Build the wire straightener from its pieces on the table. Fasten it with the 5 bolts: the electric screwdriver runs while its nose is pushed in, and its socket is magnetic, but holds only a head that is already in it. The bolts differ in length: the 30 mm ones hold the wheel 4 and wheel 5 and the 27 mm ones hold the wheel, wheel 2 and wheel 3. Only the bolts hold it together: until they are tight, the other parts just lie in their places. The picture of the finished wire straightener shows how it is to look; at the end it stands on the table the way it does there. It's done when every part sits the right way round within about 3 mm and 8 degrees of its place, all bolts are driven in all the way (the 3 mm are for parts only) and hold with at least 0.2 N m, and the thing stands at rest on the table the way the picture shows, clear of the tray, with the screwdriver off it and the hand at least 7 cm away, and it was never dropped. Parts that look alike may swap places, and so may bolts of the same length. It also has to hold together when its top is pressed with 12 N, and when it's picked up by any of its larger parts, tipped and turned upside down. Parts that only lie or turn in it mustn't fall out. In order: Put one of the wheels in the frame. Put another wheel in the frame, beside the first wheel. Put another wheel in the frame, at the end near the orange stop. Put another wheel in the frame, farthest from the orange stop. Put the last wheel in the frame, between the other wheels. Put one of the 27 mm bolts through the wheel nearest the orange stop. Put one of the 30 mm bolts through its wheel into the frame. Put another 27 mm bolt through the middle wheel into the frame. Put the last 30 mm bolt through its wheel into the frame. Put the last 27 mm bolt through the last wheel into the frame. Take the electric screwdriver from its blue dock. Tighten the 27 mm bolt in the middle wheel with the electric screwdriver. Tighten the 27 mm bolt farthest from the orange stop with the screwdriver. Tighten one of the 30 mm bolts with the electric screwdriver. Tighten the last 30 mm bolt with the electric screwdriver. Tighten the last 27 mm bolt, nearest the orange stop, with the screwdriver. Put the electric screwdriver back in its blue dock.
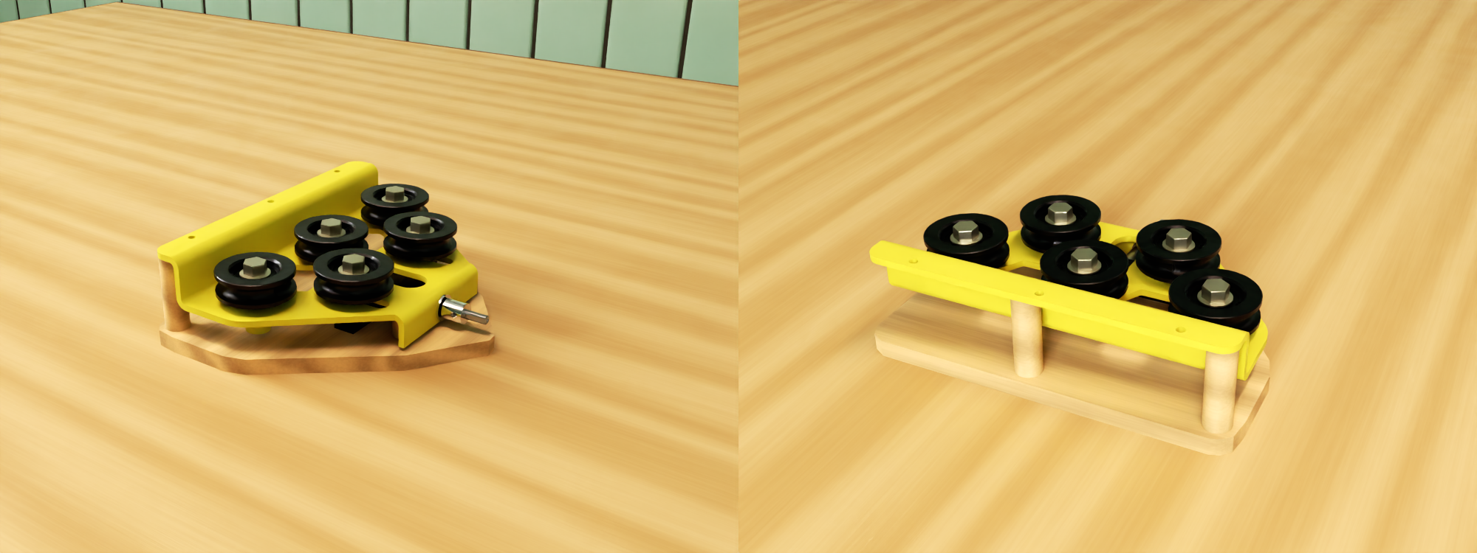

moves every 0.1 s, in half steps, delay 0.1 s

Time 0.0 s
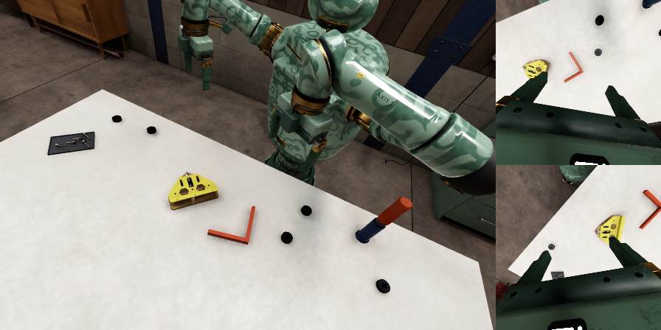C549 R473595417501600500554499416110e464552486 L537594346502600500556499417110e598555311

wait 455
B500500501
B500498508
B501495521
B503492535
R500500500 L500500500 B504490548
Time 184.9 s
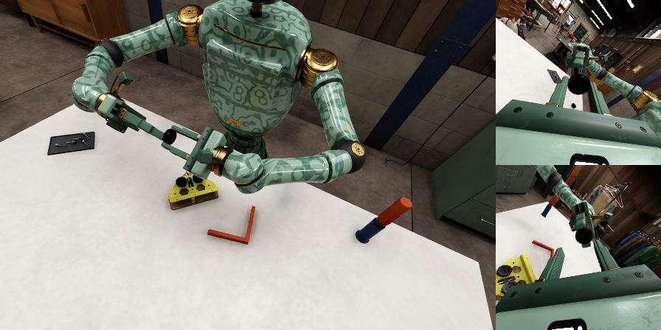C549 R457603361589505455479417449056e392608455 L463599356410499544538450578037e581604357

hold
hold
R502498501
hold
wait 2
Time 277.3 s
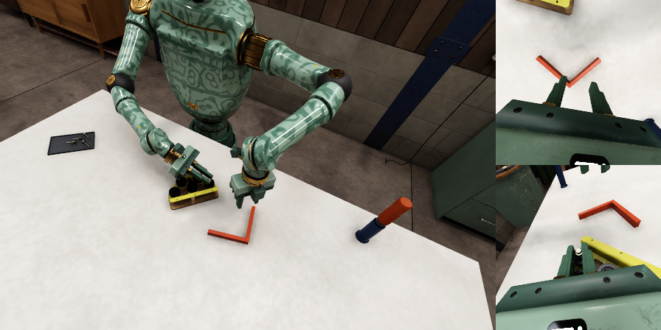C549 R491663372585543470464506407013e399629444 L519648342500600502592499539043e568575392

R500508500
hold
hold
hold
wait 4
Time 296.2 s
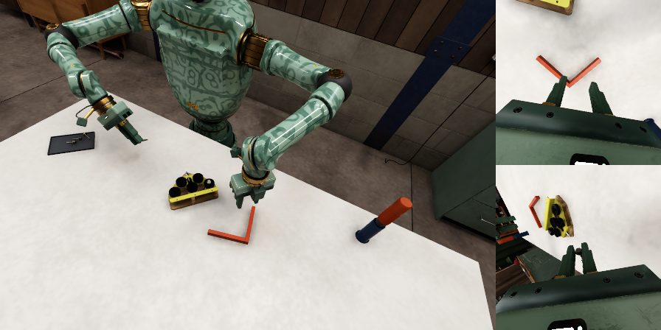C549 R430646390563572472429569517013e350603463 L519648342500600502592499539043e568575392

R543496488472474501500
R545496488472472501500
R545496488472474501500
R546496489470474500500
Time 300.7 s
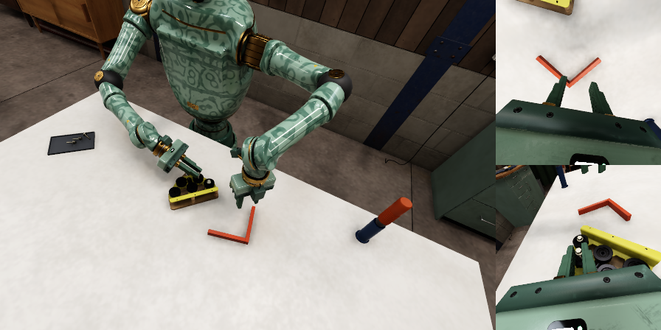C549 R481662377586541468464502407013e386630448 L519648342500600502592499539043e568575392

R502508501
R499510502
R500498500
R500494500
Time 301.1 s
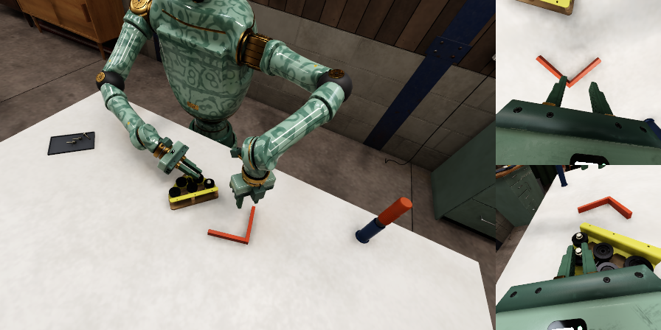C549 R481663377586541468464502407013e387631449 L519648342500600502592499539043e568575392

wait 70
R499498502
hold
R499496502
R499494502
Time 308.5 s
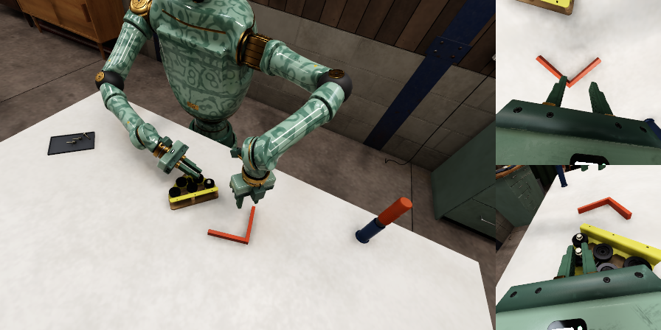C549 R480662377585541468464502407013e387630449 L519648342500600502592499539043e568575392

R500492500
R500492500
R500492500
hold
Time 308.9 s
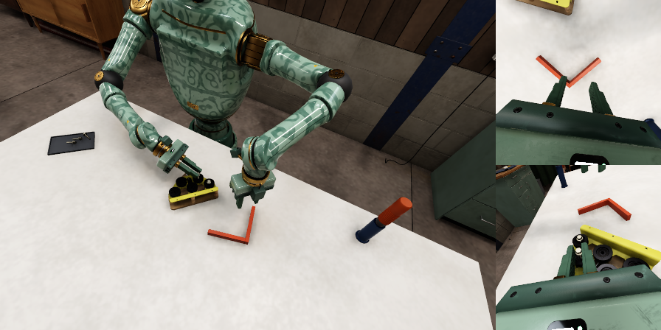C549 R480661377585541468464502407013e386630448 L519648342500600502592499539043e568575392

hold
R499498502
hold
hold
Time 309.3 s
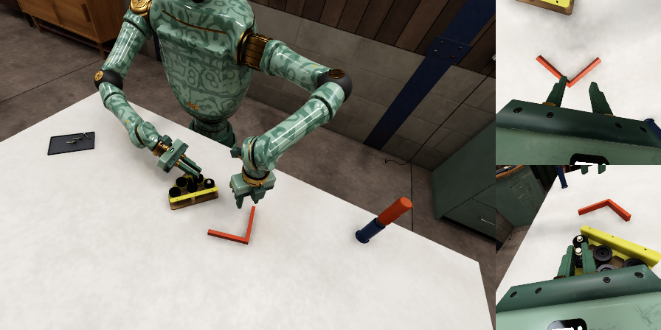C549 R480661377586541468464502407013e386630448 L519648342500600502592499539043e568575392

hold
hold
hold
hold
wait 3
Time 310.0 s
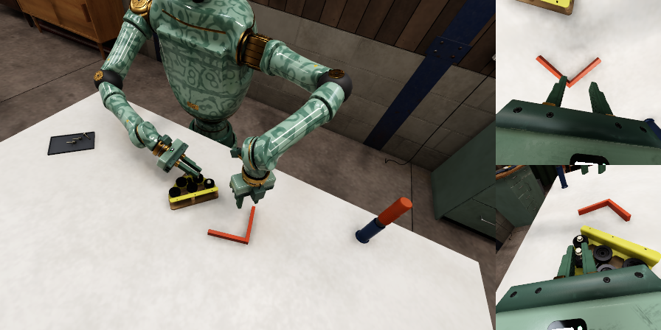C549 R480661377586541468464502407013e386630448 L519648342500600502592499539043e568575392

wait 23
R500502500
R500504500
R501504503
R501506503
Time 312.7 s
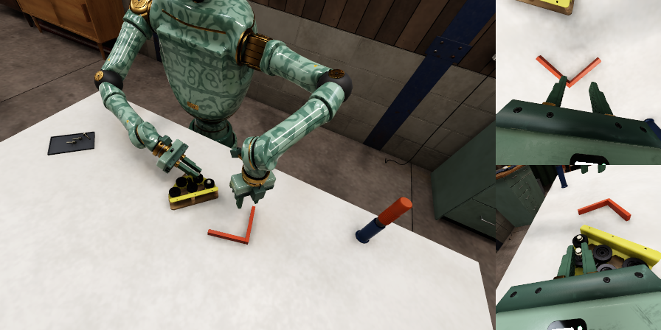C549 R480661377586541468464502407013e386630448 L519648342500600502592499539043e568575392

R499506502
R499506502
R499506502
R500506500
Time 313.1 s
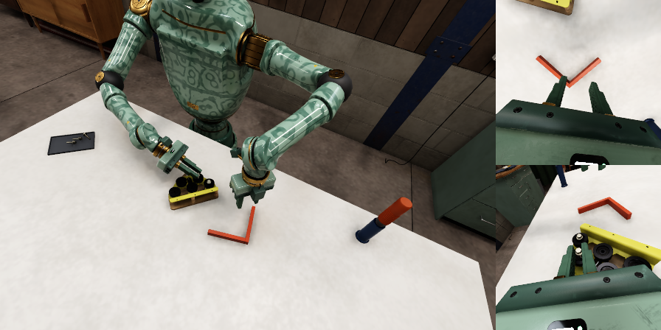C549 R480663377586541468464502407013e387631449 L519648342500600502592499539043e568575392

R500504500
hold
hold
hold
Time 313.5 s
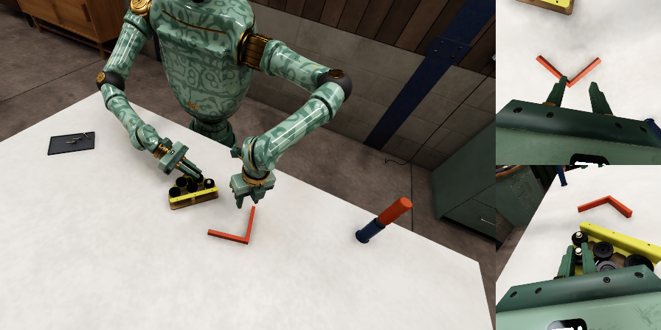C549 R480664377586541468464502407013e387631449 L519648342500600502592499539043e568575392

hold
hold
hold
hold
hold
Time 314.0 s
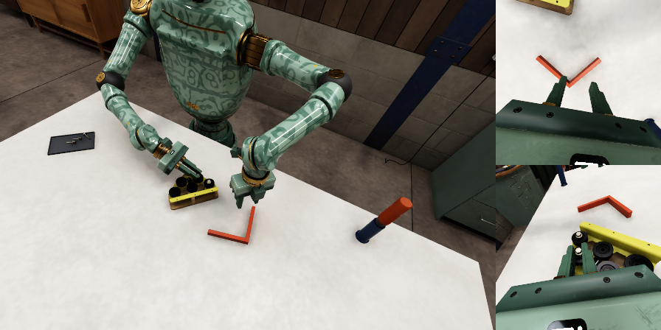C549 R480664377586541468464502407013e387631449 L519648342500600502592499539043e568575392

hold
hold
hold
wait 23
R499500502500500500514
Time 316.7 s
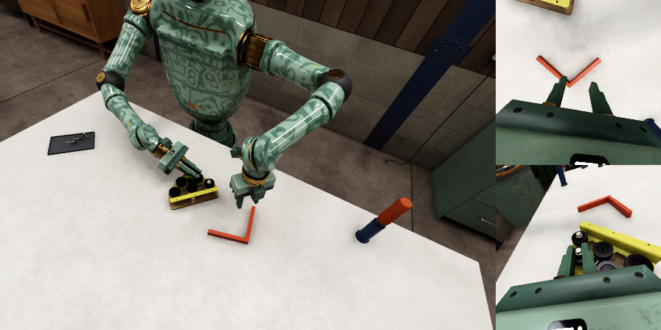C549 R480664377586541468464502407013e387631449 L519648342500600502592499539043e568575392

R499500502500500500508
hold
hold
R495486502
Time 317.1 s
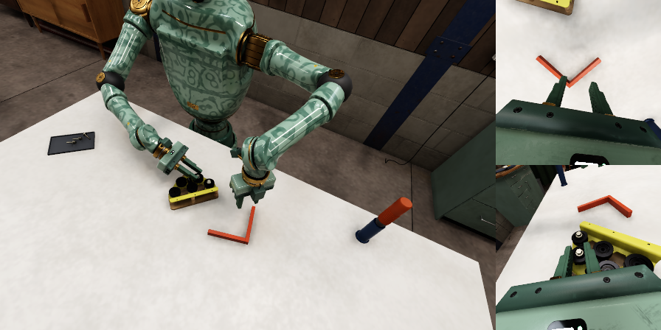C549 R480664377586541468464502407021e387631449 L519648342500600502592499539043e568575392

R485462507
R461456514501500509500
R429470521501498522500
R406488526501496532500
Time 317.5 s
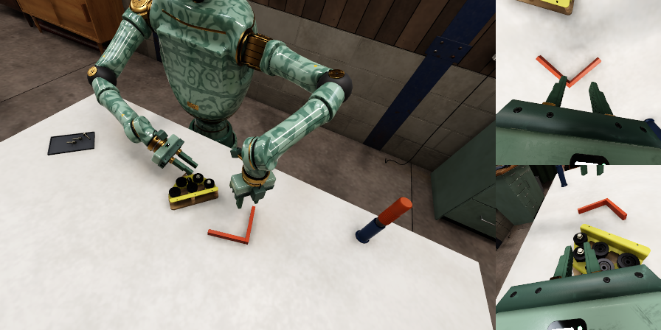C549 R472657379582547468464500407021e377624449 L519648342500600502592499539043e568575392

R394498528504496537500
R393502527506496538500
R393504527506496538500
R393506527505494540500
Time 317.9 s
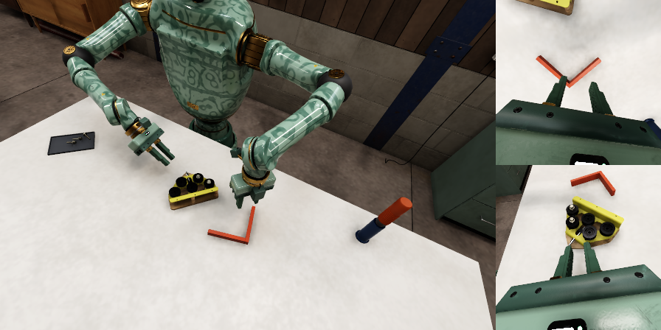C549 R450657385568568471467493406021e362609452 L519648342500600502592499539043e568575392

R391508531505494540500
R393508532506494538500
R391508531507494539500
R391510531509494539496
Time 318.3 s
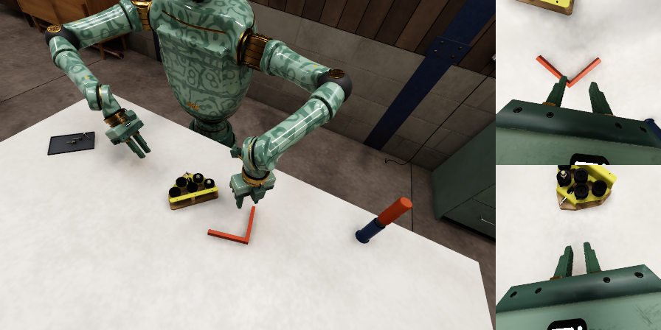C549 R427659392547585476473488404021e353597457 L519648342500600502592499539043e568575392

R391510531509492539500
R390510533509492539500
R386510534509492539500
R385510531509492539500
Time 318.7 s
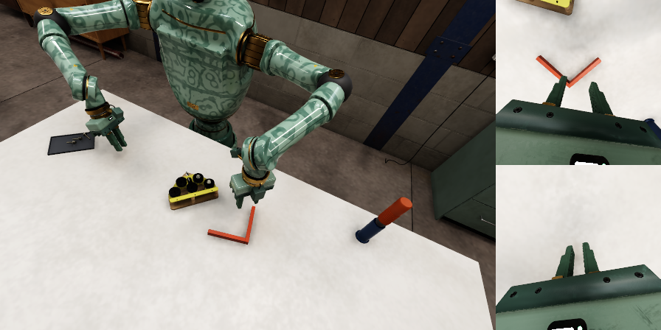C549 R404661398523596484482488402017e348588462 L519648342500600502592499539043e568575392

R386512529510492538500
R386512529512492538500
R385512531514494539500
R387512530514494539500
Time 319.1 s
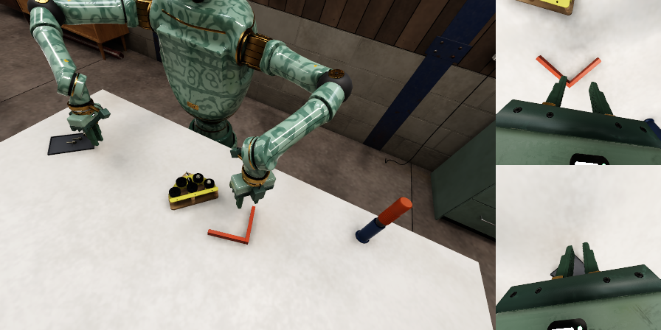C549 R379664405497600492490492401017e346581466 L519648342500600502592499539043e568575392

R390514529513492536500
R401514526512492532500
R424510522510496525500
R454504515507498517500
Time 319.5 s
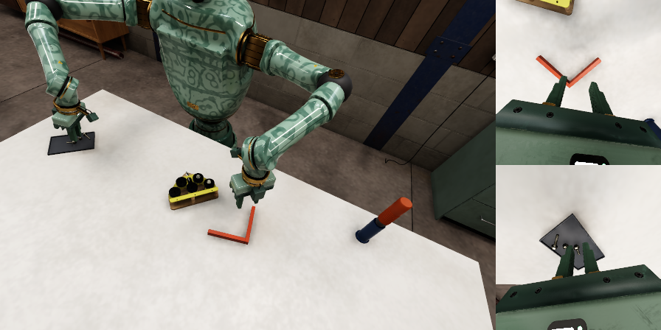C549 R359667410476597499496498400017e345578467 L519648342500600502592499539043e568575392

R478500507
hold
hold
hold
hold
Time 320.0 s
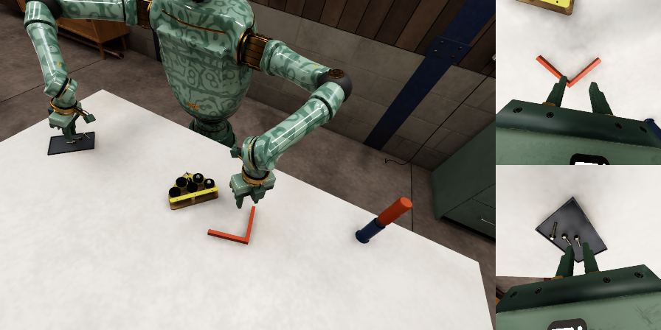C549 R357667411473596500496499400017e346578467 L519648342500600502592499539043e568575392

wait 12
R502500501
R502506501495500496500
R503512499491500490500
R502516501486500485500
R502518501483500481500
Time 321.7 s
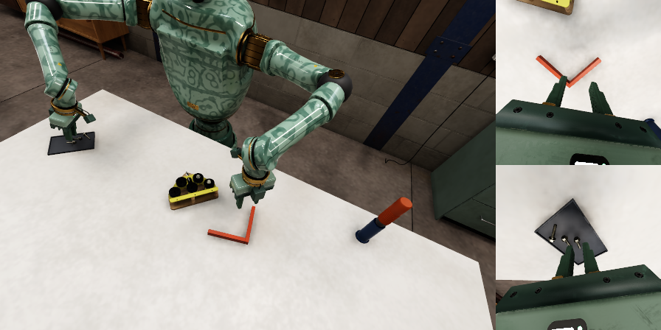C549 R357669411477597496496495400017e343580471 L519648342500600502592499539043e568575392

R504518501485500484500
R502512501490500488500
R502506501494500494500
hold
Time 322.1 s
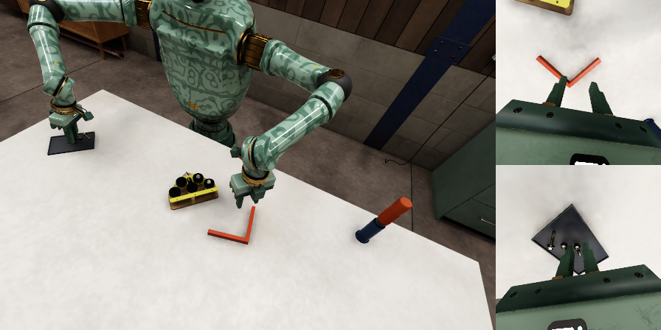C549 R357673411487598487495486401017e340584476 L519648342500600502592499539043e568575392

hold
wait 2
R499500502
R499506502
R502510501
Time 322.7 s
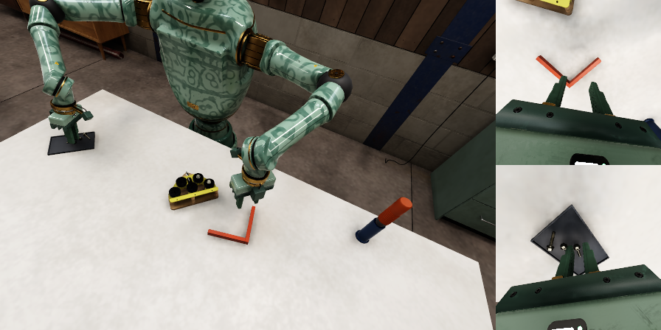C549 R357673411487598486495486401017e340584476 L519648342500600502592499539043e568575392

R502510501
R500510500e503500492
R500510500
R500506500
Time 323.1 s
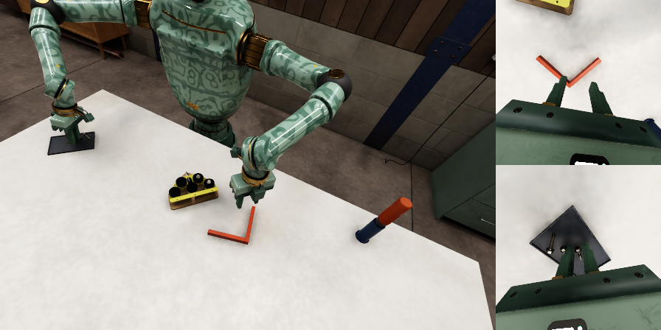C549 R358676411487598486495486401017e341585475 L519648342500600502592499539043e568575392

hold
R499500502
hold
R500500500
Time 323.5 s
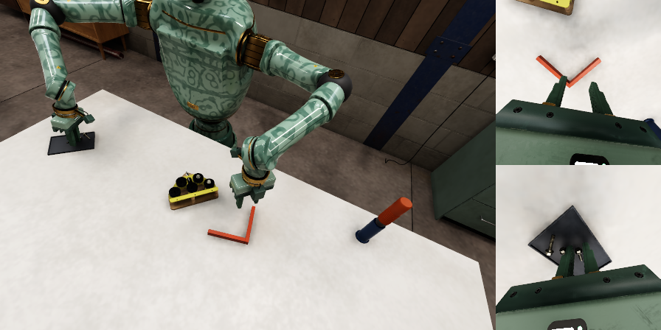C549 R357676411487598486495486401017e341585475 L519648342500600502592499539043e568575392

R500500500500500500482
hold
hold
hold
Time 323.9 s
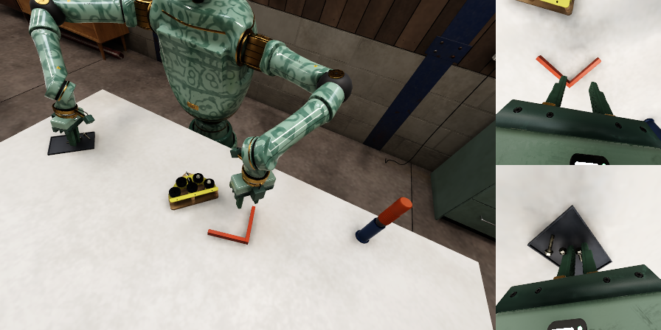C549 R357676411487598486495486401013e341585475 L519648342500600502592499539043e568575392

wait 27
R502488501
R504466501
R514444496499500496500
R536434487498502489500
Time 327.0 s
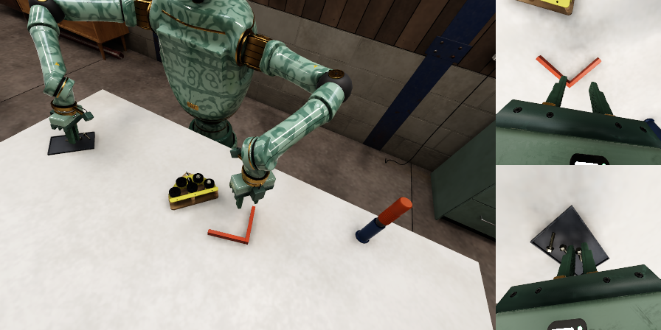C549 R359670410488598486495485401013e340582476 L519648342500600502592499539043e568575392

R561434477495502479500
R582448468493504472500
R592460463490504469500
R598464463491504467500
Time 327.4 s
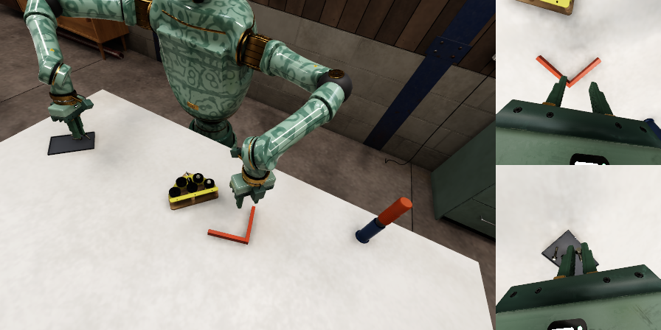C549 R375658404506598481489482402013e341580475 L519648342500600502592499539043e568575392

R605466463491504465500
R605470463491504465500
R606476464491504465500
R606478464492504463500
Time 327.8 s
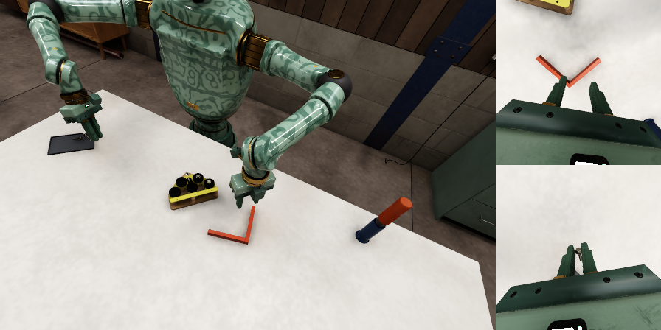C549 R397652396528592475481479404013e344584469 L519648342500600502592499539043e568575392

R606480464492504463500e520530469
R606480464494504464500
R606480464494504464500
R606486464494504464500
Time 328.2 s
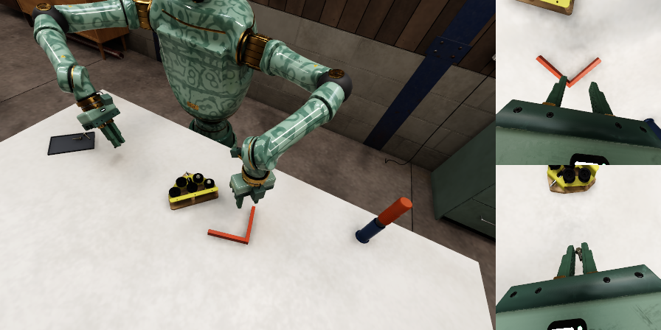C549 R419647388550581470474481405013e349591461 L519648342500600502592499539043e568575392

R607490462494504462500
R603492460494502462500
R603496460494502462500
R605502461496502464500
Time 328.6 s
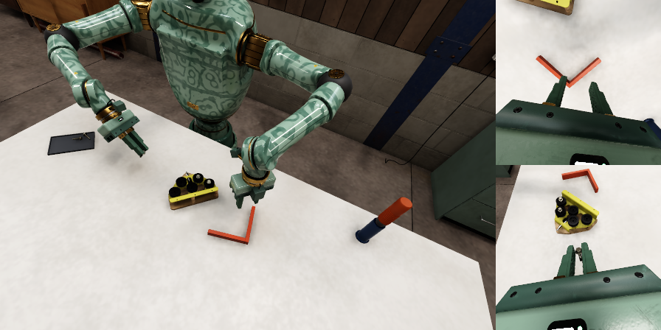C549 R441645379569564467468486406013e358603453 L519648342500600502592499539043e568575392

R607506462496502463500
R605508463496502463500
R599512465498502463500
R595516466498500465500
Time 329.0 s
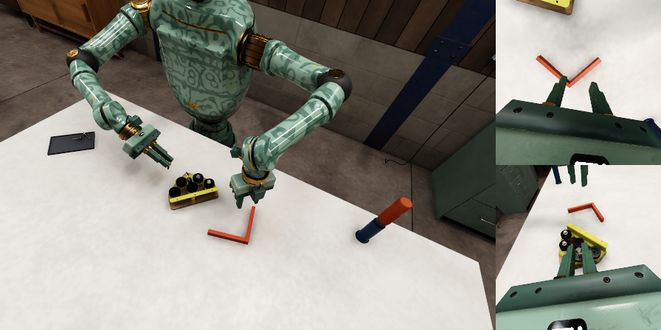C549 R463647371584543466465494406013e374618447 L519648342500600502592499539043e568575392

R583522470498500470500
R559530478497502478500
R531538490498502489500
R511542498
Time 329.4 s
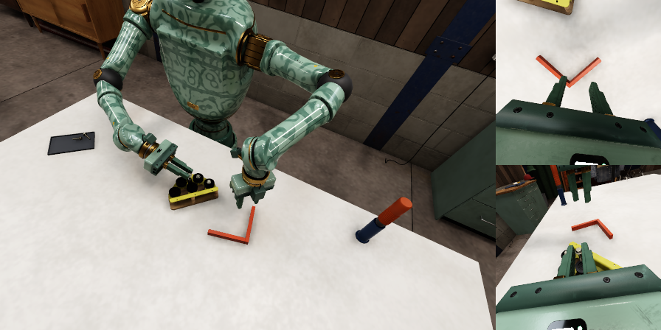C549 R476653366590528466465498406013e389629446 L519648342500600502592499539043e568575392

R503534499
R500518500
hold
R499500502500500500500
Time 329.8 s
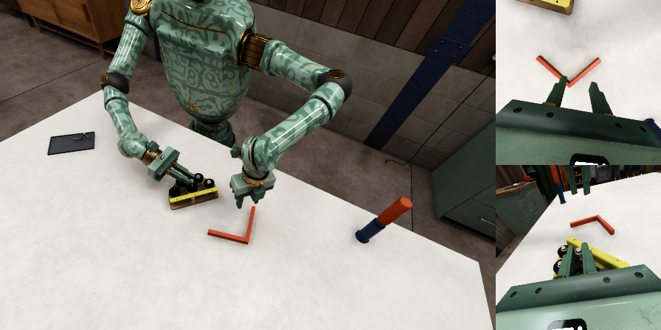C549 R476657366590528466465498407013e392631447 L519648342500600502592499539043e568575392

R499500502
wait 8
R502500501
R502504501
R502508501
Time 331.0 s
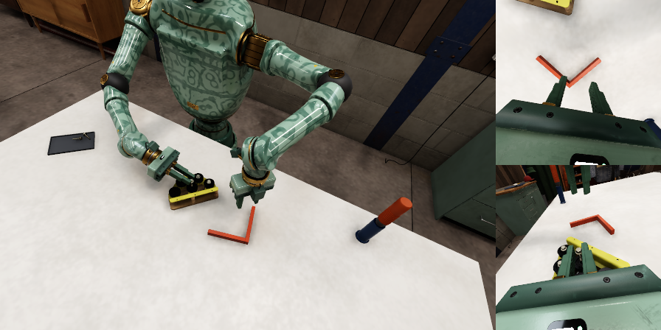C549 R476657366590528466465499406013e392631447 L519648342500600502592499539043e568575392

R502510501
R502508501
R499508502
R500498500
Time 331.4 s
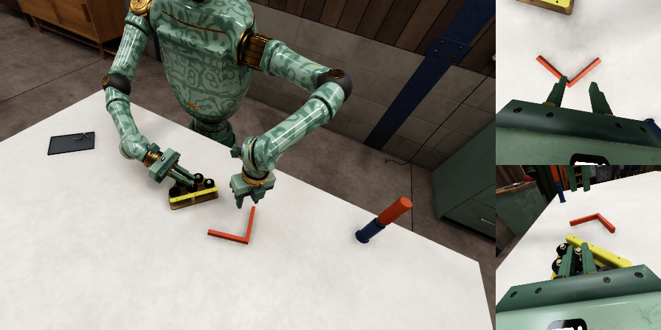C549 R477659366590528466465498406013e393632447 L519648342500600502592499539043e568575392

R499498502
hold
hold
hold
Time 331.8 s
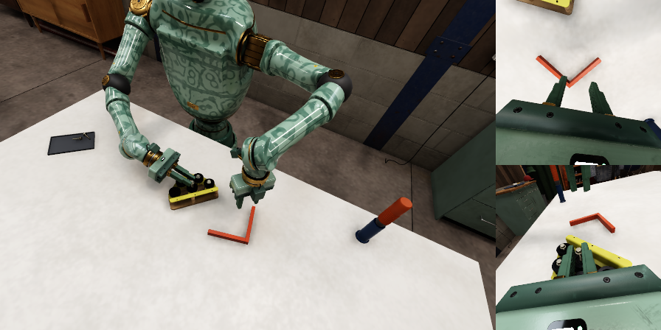C549 R477659366590528466465499406013e393632447 L519648342500600502592499539043e568575392

R500500500
hold
hold
R502500501
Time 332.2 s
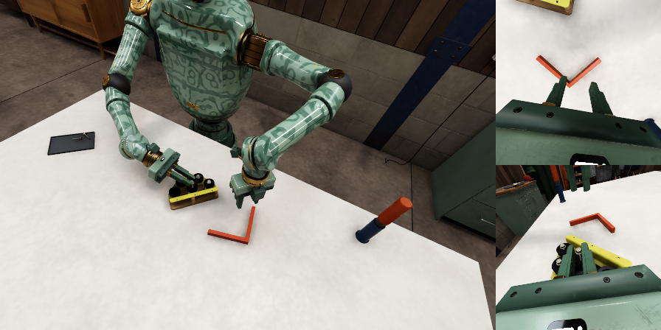C549 R477659366590528466465499406013e393632447 L519648342500600502592499539043e568575392

R504502501
hold
R501500503
R499500504
